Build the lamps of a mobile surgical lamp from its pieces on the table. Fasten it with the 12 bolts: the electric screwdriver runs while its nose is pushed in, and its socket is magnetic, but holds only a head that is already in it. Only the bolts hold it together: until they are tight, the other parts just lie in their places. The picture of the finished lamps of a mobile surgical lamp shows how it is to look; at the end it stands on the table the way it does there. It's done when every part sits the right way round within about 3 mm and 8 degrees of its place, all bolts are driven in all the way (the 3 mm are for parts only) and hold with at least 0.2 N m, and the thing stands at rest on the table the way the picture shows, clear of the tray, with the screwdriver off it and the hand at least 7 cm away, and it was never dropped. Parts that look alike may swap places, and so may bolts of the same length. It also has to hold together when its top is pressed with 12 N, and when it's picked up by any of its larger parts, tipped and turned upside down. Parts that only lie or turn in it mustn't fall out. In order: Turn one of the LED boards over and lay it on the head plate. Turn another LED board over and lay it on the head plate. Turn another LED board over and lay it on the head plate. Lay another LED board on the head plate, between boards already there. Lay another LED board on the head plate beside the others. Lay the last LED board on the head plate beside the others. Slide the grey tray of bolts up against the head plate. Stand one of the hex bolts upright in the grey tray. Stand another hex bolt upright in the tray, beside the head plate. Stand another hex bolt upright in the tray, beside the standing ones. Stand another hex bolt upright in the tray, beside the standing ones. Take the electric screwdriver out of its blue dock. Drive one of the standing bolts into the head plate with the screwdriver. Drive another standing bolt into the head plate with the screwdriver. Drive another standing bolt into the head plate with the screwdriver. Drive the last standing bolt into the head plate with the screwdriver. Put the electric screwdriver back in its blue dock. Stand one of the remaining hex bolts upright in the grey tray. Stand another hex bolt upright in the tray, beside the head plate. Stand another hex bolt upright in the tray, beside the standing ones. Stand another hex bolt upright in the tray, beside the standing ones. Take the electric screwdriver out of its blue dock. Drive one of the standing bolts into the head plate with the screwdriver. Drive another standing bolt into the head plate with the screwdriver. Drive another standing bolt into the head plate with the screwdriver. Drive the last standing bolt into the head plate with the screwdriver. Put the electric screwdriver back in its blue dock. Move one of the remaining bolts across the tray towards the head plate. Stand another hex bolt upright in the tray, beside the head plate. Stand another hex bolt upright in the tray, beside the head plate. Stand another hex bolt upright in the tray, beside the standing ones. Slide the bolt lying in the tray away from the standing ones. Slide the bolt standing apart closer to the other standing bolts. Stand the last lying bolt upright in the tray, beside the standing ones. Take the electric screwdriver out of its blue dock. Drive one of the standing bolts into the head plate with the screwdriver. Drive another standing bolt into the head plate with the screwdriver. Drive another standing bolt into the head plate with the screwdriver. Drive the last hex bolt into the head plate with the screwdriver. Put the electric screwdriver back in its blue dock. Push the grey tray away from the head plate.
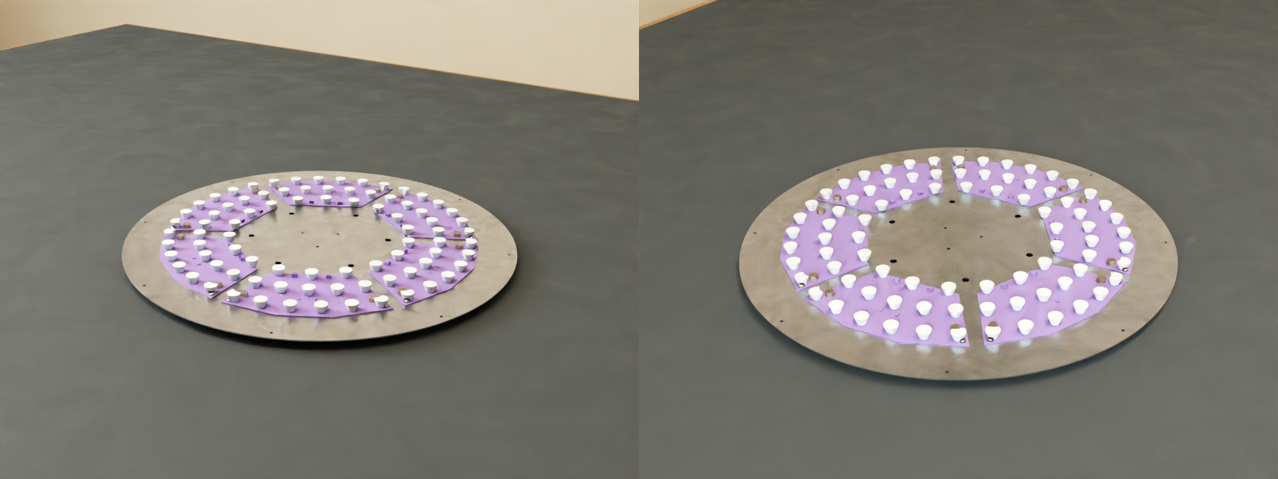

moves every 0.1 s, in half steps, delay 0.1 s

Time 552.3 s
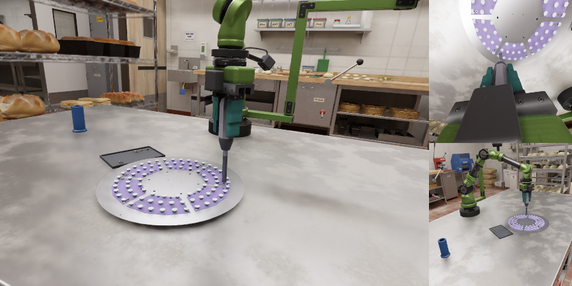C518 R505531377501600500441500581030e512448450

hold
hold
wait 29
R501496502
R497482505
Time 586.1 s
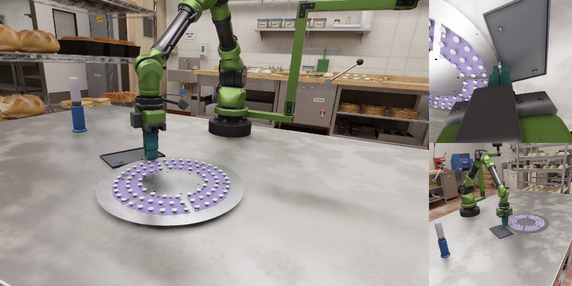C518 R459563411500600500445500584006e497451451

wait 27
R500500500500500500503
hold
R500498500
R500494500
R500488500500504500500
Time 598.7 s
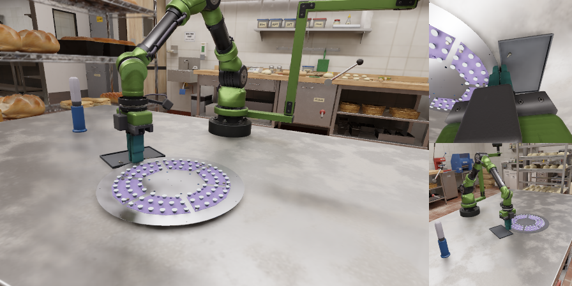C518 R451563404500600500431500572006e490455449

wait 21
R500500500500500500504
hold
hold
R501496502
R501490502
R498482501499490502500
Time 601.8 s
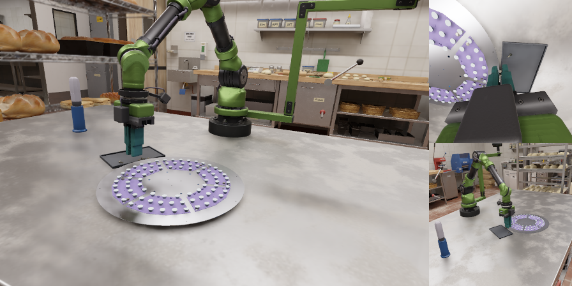C518 R449558404497600493411500546010e489452454

R488498493483414505500
R490498494480412503500
R490498494479412499500
R492498494482412494500
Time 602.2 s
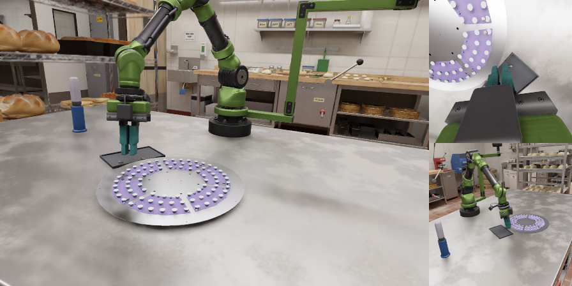C518 R447558402502598480400500491010e482451461

R495496495481412493500
R495496497483412490500
R494498500484412488500
R494498502486412487500
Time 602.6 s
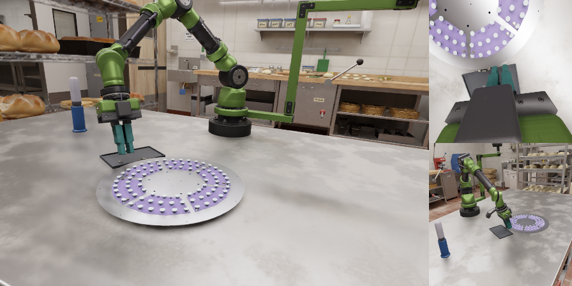C518 R445557401523594476427500432010e468457469

R495498503490412484500
R493498506493416483500
R494500508495422483500
R498510507497444488500
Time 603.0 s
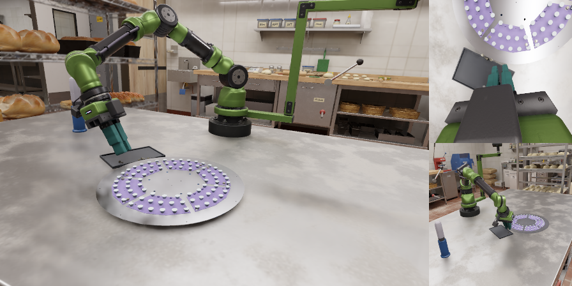C518 R444557403548588494489500401010e456475465

R501522504498470494500
R501520504501486498500
hold
R500500500500500500500
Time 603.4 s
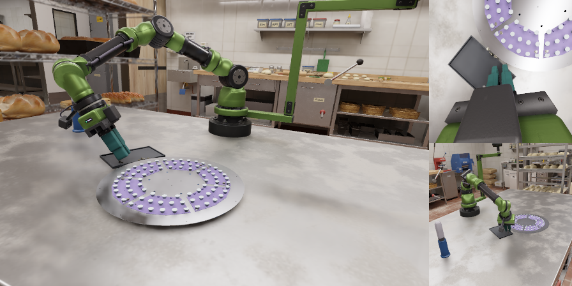C518 R444560403551586502504500400010e455480462

hold
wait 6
R500502500
R498506501
R498510501
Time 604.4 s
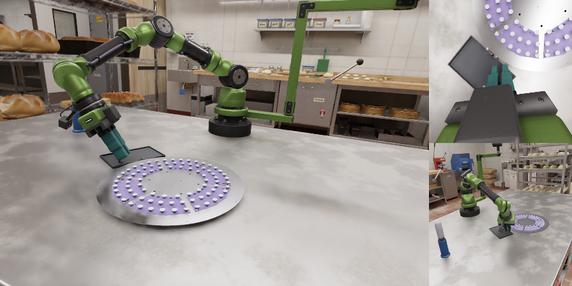C518 R444560403550586501504499400010e455480462

R498508501
R499506502
R499506502
R499506502
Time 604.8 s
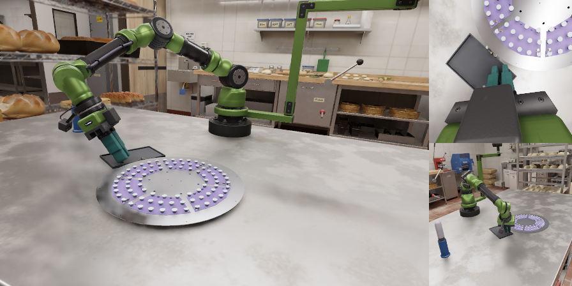C518 R443562404550586501504499400010e455481462

R498504501
hold
hold
R500500500500500500497
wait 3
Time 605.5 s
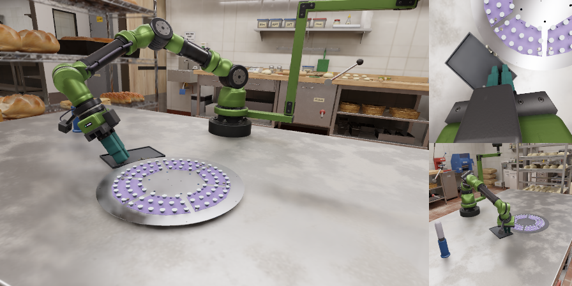C518 R443562404551586501504499400010e454481462

hold
hold
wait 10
R502492499501506502500
R501478498501514504500
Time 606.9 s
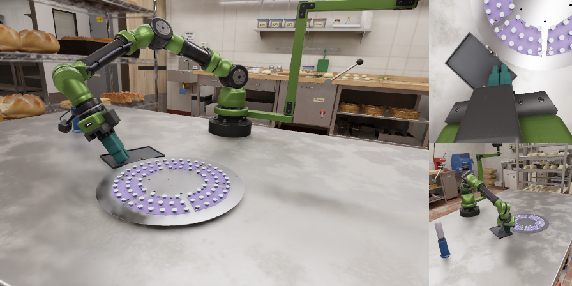C518 R443562404550586501503499400006e454481462

R500474494500532508500
R501484489501556512500
R503492487504574515500
R501498487507584517500
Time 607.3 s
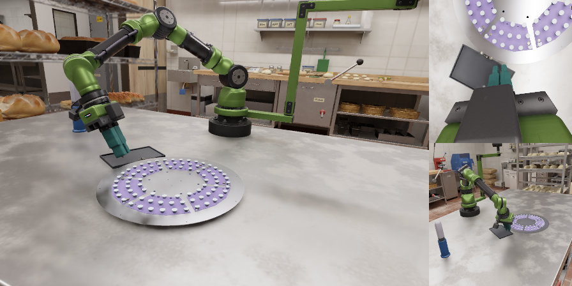C518 R444558402540591485465500406006e458469468

R499498490510586516500
R500498492512586515500
R500498492516586512500
R500498494517586510500
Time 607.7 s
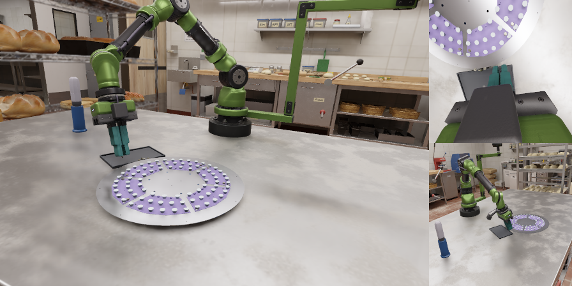C518 R444558400518595476420500440006e466460468

R501498498519586507500
R502498499518586504500
R504498499519586501500
R506498500520586499500
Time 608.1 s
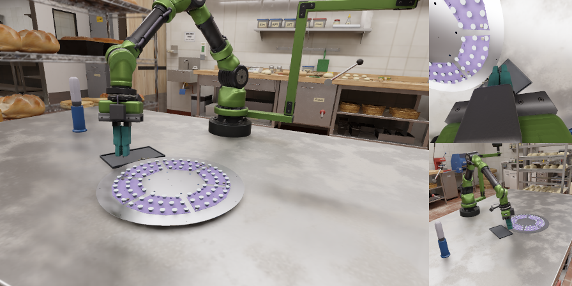C518 R444558400500599483400501500006e479454460

R508498500517584495500
R508500500517580493500
R508506500512564493500
R506518498507540494500
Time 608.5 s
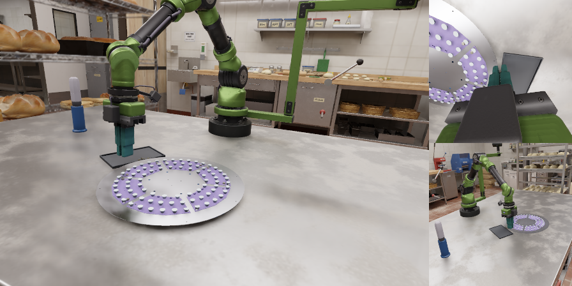C518 R446557399498600498418500557006e487455451

R502518499503520497500
R500510500
hold
R500500500500500500500
